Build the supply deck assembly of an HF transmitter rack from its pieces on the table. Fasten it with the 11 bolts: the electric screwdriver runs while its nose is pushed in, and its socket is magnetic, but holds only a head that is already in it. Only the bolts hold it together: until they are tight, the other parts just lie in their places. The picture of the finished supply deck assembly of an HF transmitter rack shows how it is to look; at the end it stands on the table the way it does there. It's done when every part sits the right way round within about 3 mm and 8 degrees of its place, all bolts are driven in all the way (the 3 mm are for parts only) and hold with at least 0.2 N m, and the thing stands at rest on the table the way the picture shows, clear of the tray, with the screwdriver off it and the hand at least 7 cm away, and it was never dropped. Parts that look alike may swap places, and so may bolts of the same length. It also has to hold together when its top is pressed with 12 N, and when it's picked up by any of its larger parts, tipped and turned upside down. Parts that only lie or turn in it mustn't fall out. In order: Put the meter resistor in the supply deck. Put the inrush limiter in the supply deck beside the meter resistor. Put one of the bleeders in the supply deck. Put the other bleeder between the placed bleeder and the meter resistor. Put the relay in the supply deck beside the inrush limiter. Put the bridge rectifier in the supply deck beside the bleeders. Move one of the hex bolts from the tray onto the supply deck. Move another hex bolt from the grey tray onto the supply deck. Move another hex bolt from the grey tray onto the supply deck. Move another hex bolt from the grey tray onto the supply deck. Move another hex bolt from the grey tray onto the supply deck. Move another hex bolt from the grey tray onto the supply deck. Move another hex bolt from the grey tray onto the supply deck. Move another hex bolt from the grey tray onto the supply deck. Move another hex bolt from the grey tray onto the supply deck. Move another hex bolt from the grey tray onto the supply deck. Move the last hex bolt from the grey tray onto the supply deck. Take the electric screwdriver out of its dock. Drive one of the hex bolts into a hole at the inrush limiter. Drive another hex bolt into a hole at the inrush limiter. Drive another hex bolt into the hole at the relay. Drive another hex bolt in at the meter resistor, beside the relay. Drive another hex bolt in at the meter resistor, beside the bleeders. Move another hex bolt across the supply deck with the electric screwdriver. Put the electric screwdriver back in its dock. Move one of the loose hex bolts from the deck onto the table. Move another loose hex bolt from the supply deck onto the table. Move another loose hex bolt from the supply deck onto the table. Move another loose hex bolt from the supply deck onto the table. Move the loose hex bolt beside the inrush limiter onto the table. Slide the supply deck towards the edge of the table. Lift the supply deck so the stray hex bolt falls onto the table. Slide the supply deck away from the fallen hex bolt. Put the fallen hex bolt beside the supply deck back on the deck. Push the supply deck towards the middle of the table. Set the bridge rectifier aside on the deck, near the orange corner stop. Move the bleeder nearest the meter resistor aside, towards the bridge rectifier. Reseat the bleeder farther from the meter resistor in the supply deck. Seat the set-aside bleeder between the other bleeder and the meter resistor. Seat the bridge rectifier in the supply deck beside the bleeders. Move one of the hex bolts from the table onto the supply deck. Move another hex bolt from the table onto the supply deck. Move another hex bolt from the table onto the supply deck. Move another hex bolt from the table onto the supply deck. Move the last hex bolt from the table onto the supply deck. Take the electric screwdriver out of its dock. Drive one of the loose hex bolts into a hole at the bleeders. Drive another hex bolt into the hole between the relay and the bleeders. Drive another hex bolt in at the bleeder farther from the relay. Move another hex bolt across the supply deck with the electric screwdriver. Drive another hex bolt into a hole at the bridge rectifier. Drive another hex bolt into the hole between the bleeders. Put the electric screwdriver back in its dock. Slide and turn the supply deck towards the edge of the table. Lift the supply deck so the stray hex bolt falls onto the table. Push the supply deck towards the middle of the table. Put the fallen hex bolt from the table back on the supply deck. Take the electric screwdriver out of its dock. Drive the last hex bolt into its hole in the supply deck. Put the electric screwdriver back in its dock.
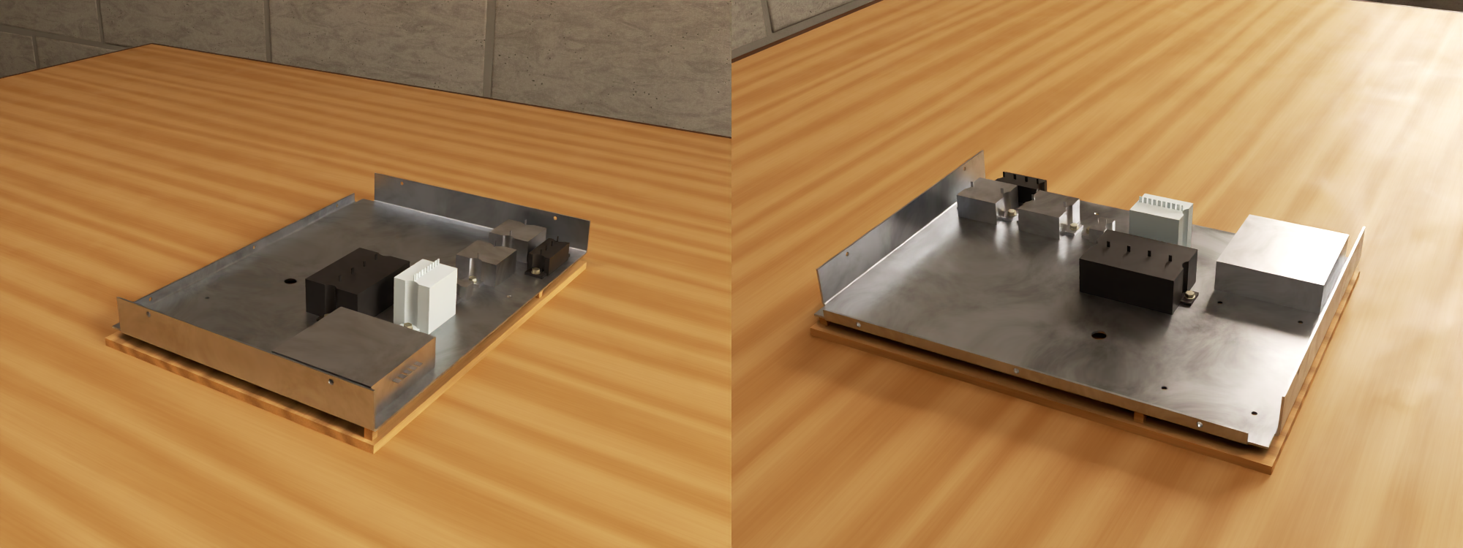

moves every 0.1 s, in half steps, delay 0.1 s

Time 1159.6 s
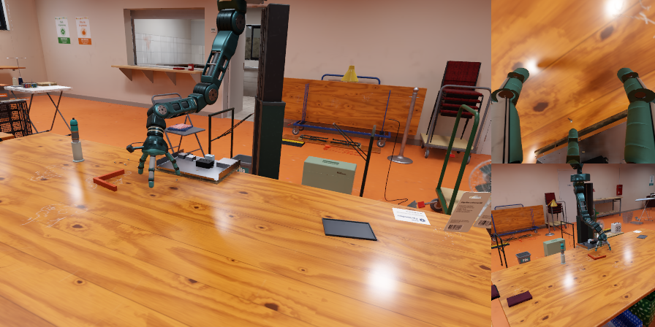C520 R420617526500600500496500600148t500416653i573542653m426542653e459545594

R530484514t500512500i490494500m510494500
R542480520i491495499m509495499
R553476526t500508499i491495499m508495499
R554478528t500505499i491495499m509495499
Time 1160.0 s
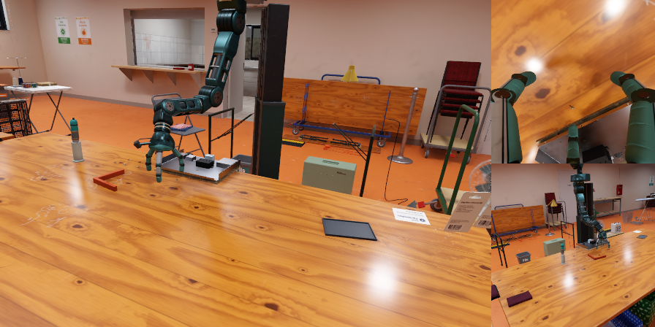C520 R427613529500600500496500600128t500427653i563536653m437536653e464549599

R547480526t500505500i490494500m510494500
R534486519t500506500i489494500m511494500
R520490512t500508500i489493500m511494500
R509494505t500508500i489494500m511494500
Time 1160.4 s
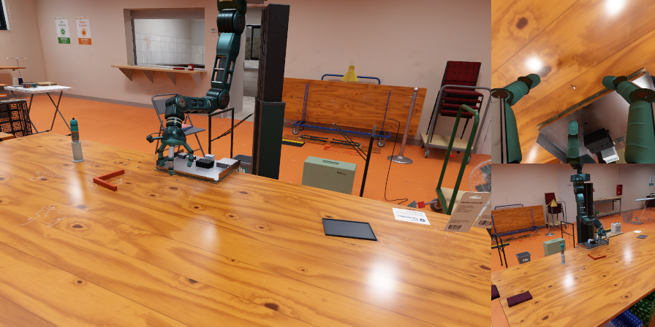C520 R436609534499600499496501600104t500435652i550529652m450529652e471552607

Rt500508500i489494500m511494500
Rt500508500i489494495m510494495
R500500500t500509500i490494490m510494490
Rt500509500i490494485m511494485
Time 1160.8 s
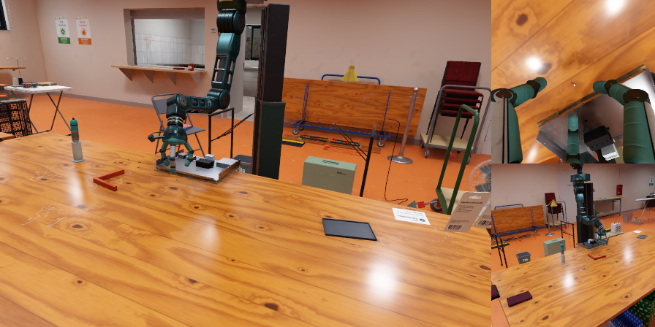C520 R437609534500600500496500600075t500446652i536521649m464521649e472552608

Rt500511496i490494489m510494489
Rt500512491i490495494m509495494
Rt500511489i491495499m509495499
Rt500512489i490494500m511494500
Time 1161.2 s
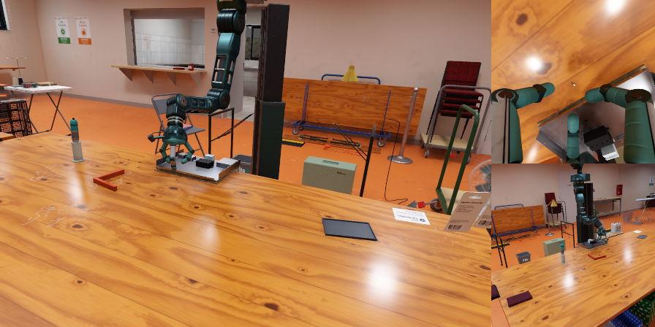C520 R437609535500600500496500600046t500461646i524514637m476514637e472552608

Rt500511493i494497500m506496500
Rt500508496i495497500m505497500
Rt500506499i497498500m503498500
Rt500505500
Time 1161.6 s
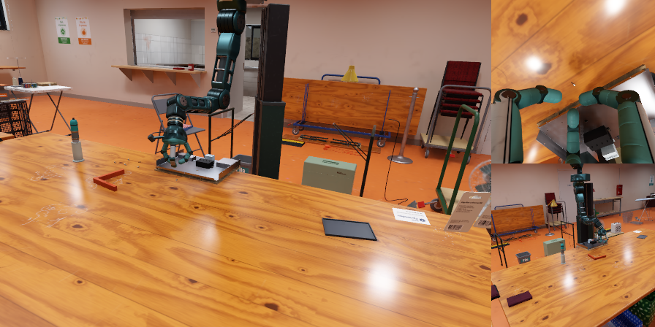C520 R437609535500600500496500600025t500473637i516509637m484509637e472552608

Rt500506500
Rt500506500
Rt500506500
Rt500501499i498499499m502499499
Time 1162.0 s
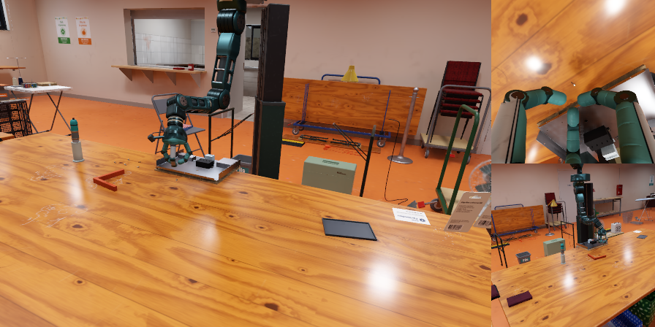C520 R437609535500600500496500600018t500481637i514508637m486508637e472552608

Rt500502498i495497497m504497497
Rt500502500i500500499m500500499
Ri502501501
hold
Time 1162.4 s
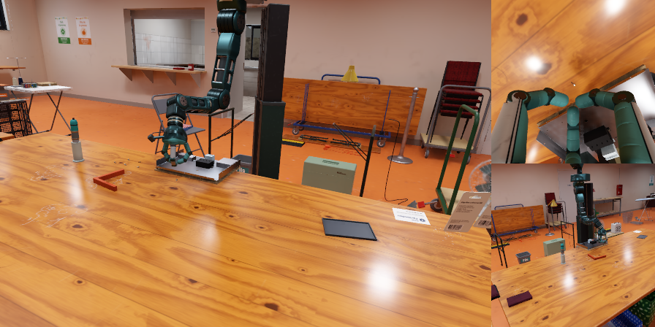C520 R437609535500600500496500600013t500484636i512507635m488507635e472552608

Rm499501501
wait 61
R500506500
R500512500500502500500
R502524499500506500500
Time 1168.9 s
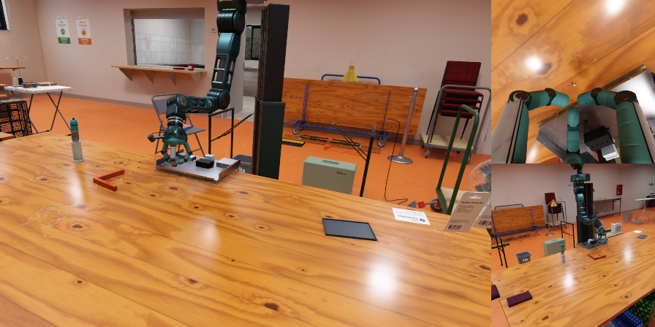C520 R437609535500600500496500600015t500484637i514508637m486508636e472552608

R502534496500508500500
R502544496500508500500
R501548494500508500500
R499546496500506500500
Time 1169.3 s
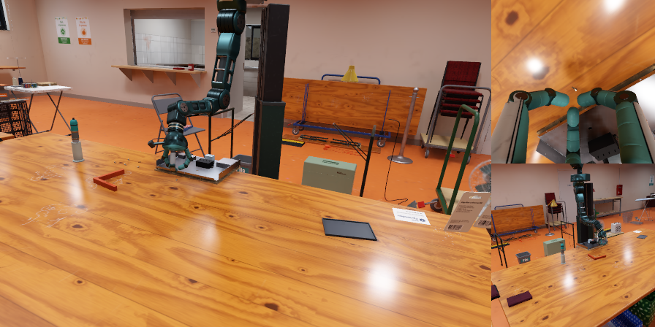C520 R438616534500600500501500600015t500484637i514508637m486508636e472552607

R499540496498504501500
R499530498
R500520500
R500512500500502500500
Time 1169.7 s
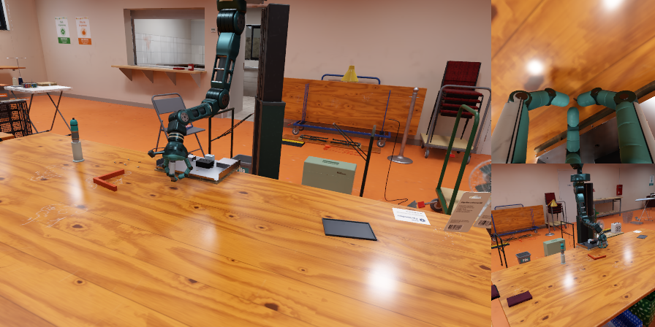C520 R437625533500600500504500600015t500484637i514508637m486508636e471552606

R501510502
hold
R501504502t500502500i498499500m501499500
R501504502500498500500t500505500i496498500m504498500
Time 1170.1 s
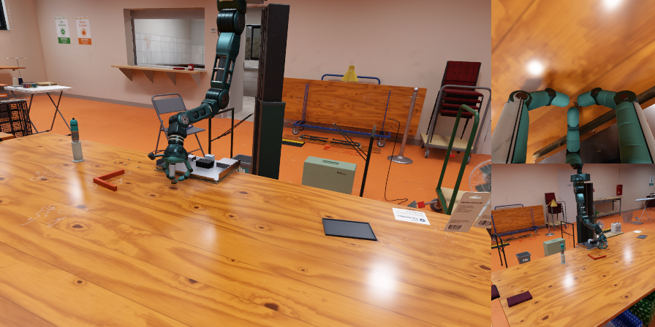C520 R437627533500600500505500600015t500484636i514508636m486508636e471552605

R500504500
R500504500500498500500t500504500i496498500m504498500
R501504502500496500500t500504500i496498500m504498500
Rt500504500i496498500m504498500
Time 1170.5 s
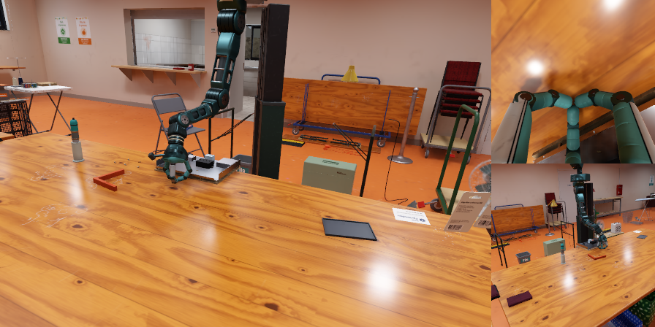C520 R437627533500600500504500600006t500490636i510506636m490506636e471552605

Rt500504501i496498501m504498501
R500504503502498499500t500502500i500500501m500500501
Rt500501499i498499498m502499498
Rt500502497i496498496m504498496
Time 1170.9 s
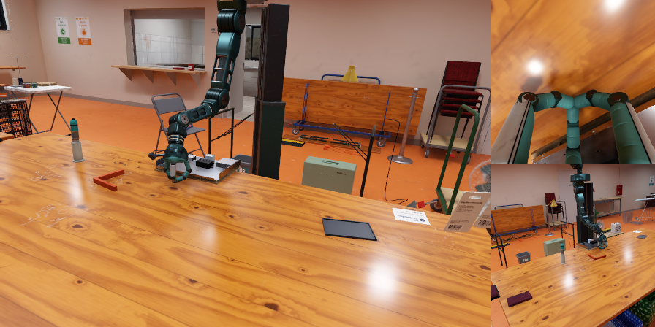C520 R438626533500600499502501600000t500493637i508504637m492504637e471552605

hold
Rt500503498i495497497m505497497
hold
hold
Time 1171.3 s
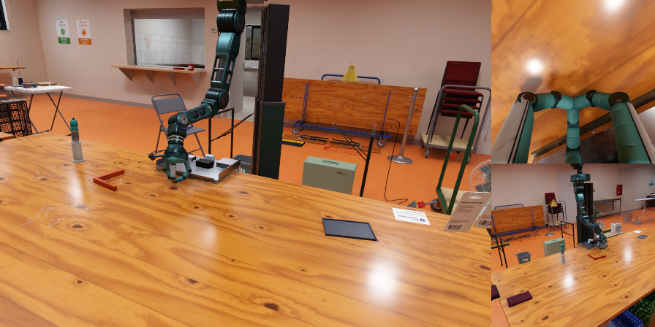C520 R438627533500600500502500600000t500493636i508504636m492504636e471552605

R501502502
R501498502
R501492502500500500500
R500482500
R500470500
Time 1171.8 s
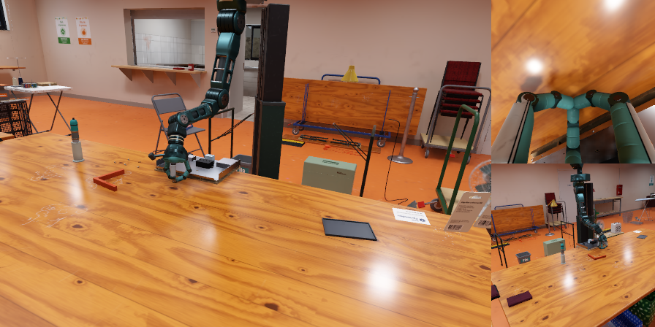C520 R438626533500600500502500600000t500493636i508504636m493504636e471552605

R500460500
R498456501500502500500
R498454501
R500456500
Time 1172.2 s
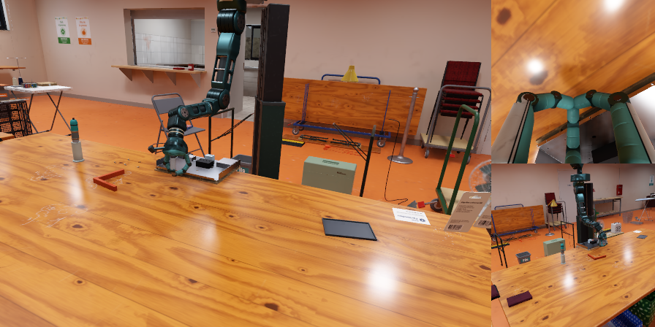C520 R438618533500600500502500600000t500493636i508504636m493504636e472552607

R499462498
R499474498
R500482500
hold
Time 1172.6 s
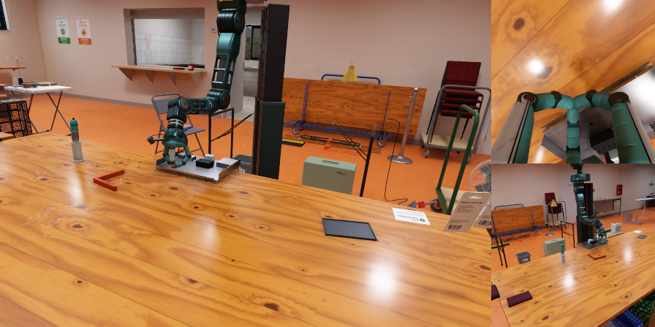C520 R437611533500600500502500600000t500493636i508504636m493504636e472552607

R500498500
hold
hold
hold
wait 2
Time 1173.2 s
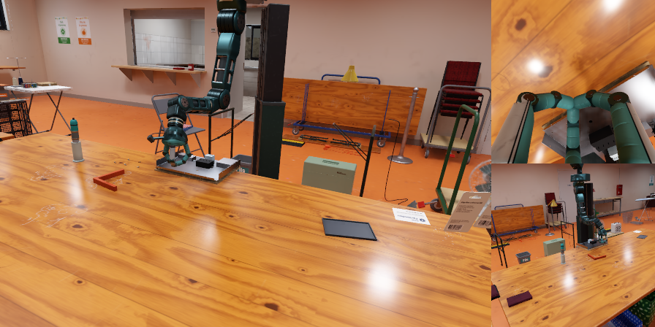C520 R437610533500600500502500600000t500493636i508504636m493504636e472552607

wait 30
R501500502500498500500
R504500507500492500500
R504500517500484500500
R507502530500472500500
R509502542500458500500
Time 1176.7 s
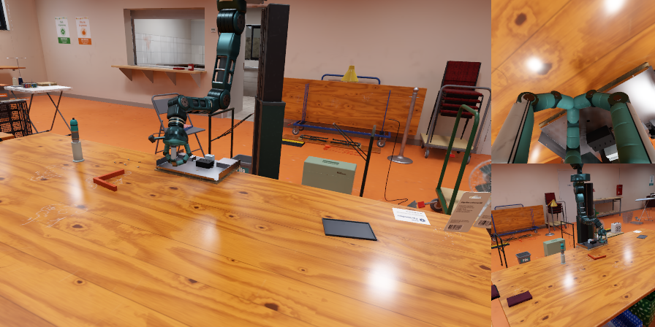C520 R438610535500600500497500600000t500493636i508504636m493504636e473553608

R511504554500446500500
R512504558500440500500
R513508557502440499500
R511510548502448499500
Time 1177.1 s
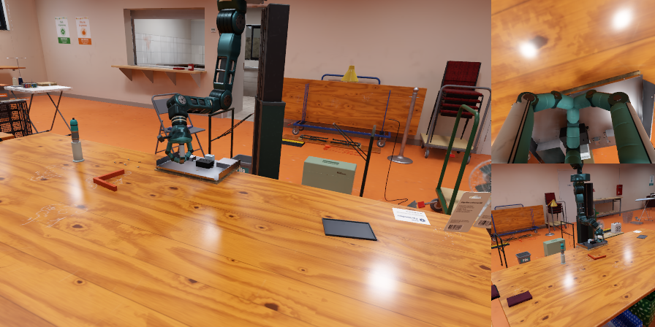C520 R440610545499600499461500592000t500493636i508504636m493504636e474554614

R511514538502460499500
R509514526500472500500
R504512515500484500500
R504510507
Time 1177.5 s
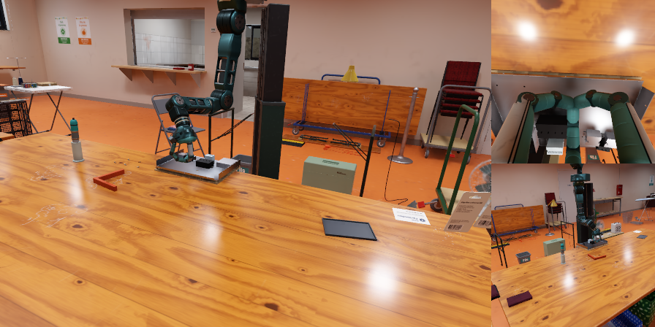C520 R443613554500600499435500576000t500493636i508504636m493504636e475554617

R501506502
hold
hold
hold
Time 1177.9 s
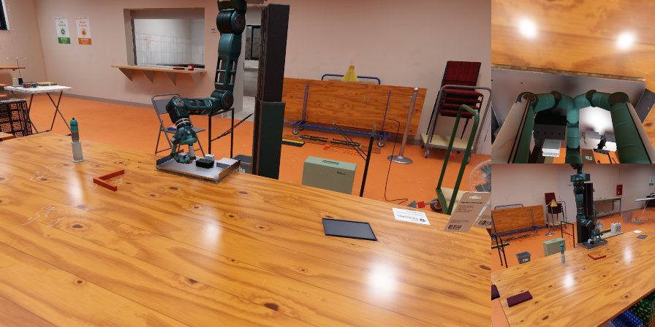C520 R443614555500600499433500574000t500493636i508504636m493504636e475554617

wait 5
R500506500
R500512500
R500520500
R500526500
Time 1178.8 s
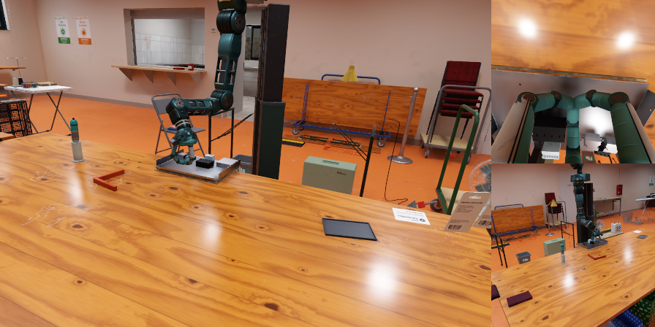C520 R443616554500600499433500574000t500493636i508504636m493504636e475554617

R502528499
R502526499
R500520500
R498514501
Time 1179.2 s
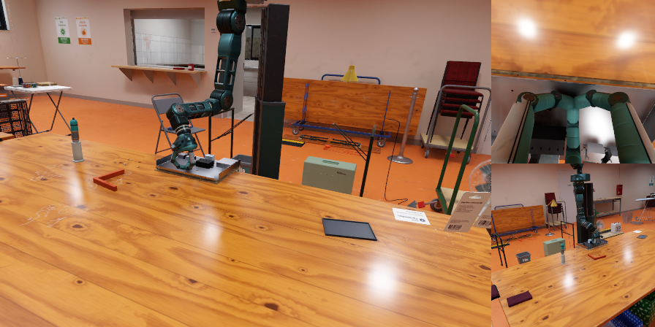C520 R443622554500600500433500574000t500493636i508504636m493504636e475554616

R498508501
hold
R500502500t500500499i498499498m502499498
Rt500495500i503502500m497502500
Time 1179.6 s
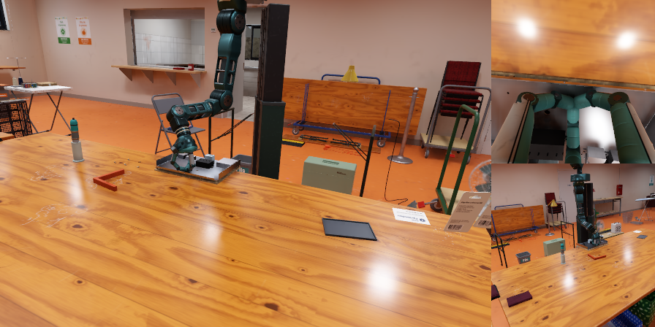C520 R443623554500600499433500574000t500493636i508504636m493504636e475554616

Rt500492500i506503500m494503500
Rt500493501
Rt500494501i505503501m495503501
Rt500496501i504502501m496502501
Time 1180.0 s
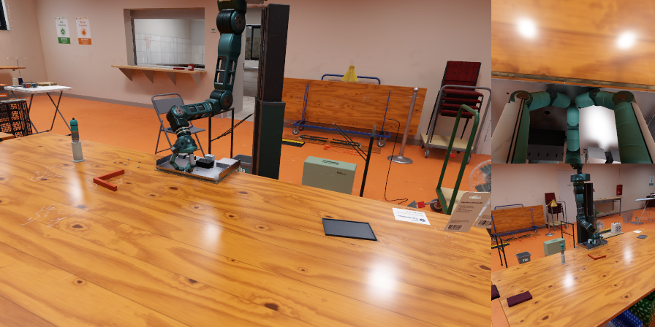C520 R443623554500600499433500574012t500486636i512507636m488507636e475554616

Rt500497501m497502501
Ri502501501
Rm498501501
Rt500501499i499499499m501499499
Rt500504498i496498497m504497497
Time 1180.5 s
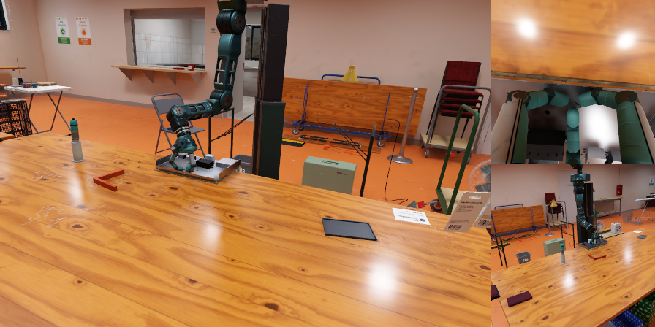C520 R443623554500600499433500574017t500483636i515508636m485508636e475554616

Rt500505497i494496496m507496496
Rt500504498m505497497
Rt500498502i502501503m497502503
R500498500
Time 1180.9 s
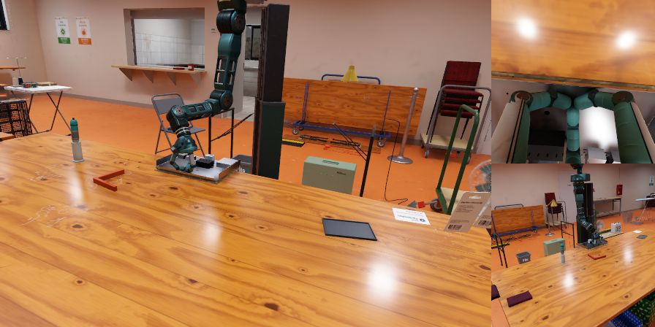C520 R443623554500600499433500574006t500488634i509505633m491505633e475554616

R500496500i504502503
R503492500
R501482502
R501470502
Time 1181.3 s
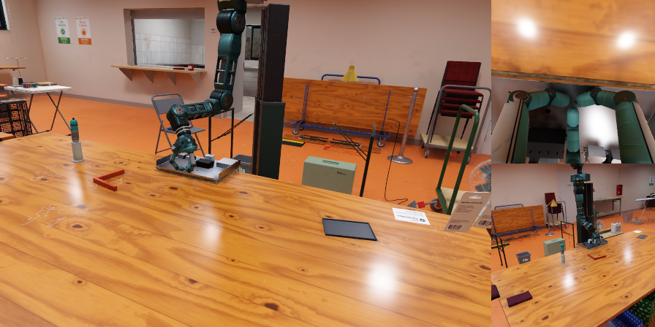C520 R443622555500600499433500574015t500485636i513508636m486508636e475554616

R498458501
R498452501
R498452501
R498458501
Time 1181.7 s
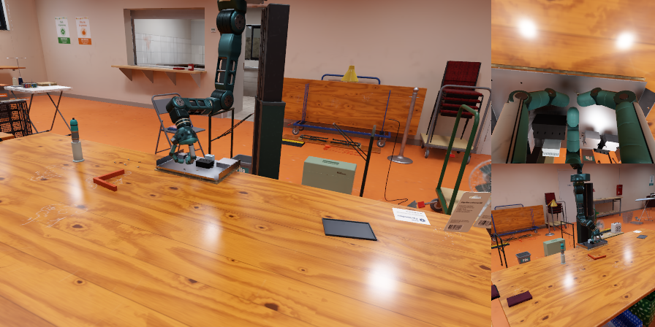C520 R443613555500600499433500574015t500484636i514508636m486508636e476554617

R500470500
R502480499
hold
hold
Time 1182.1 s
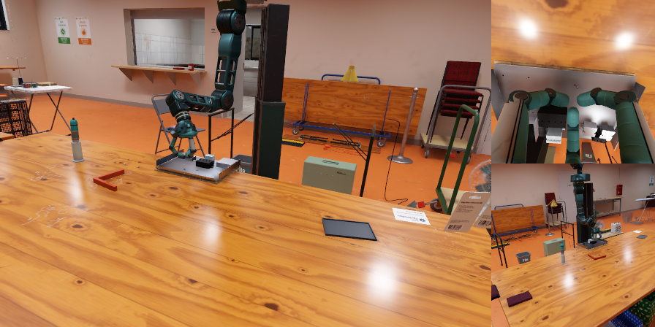C520 R443607555500600499433500574015t500484636i514508636m486508636e476554617

hold
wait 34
R498496501t500495500i504502500m496502500
R497488500t500490501i509505500m492505500
R497480500t500485501i513507500m487507500
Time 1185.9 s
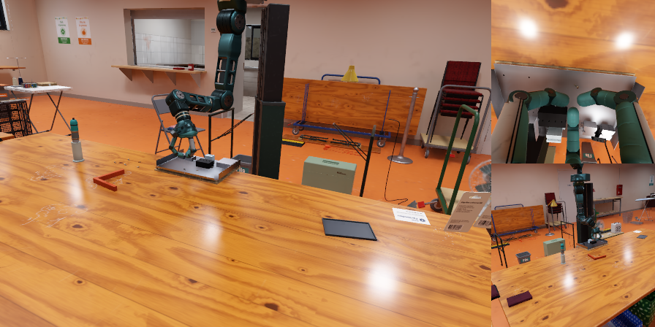C520 R443607555500600499433500574017t500483636i514508636m485508637e475554617

R500476500t500485504i515509506m485509506
R500478500t500485511i514508512m486508512
Rt500483514i512507513m488507513
Rt500483510i514508509m486508509
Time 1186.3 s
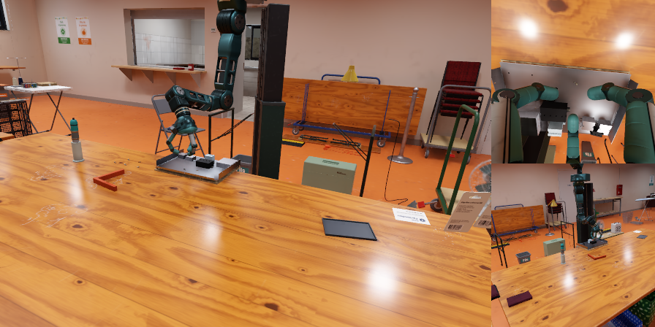C520 R443602555500600499433500574055t500464642i531518643m469518643e475554617

Rt500482505i516509505m484509505
R500500500t500482501i517510502m483510502
Rt500482500i517510501m483510501
Rt500483500i516509500m484509500
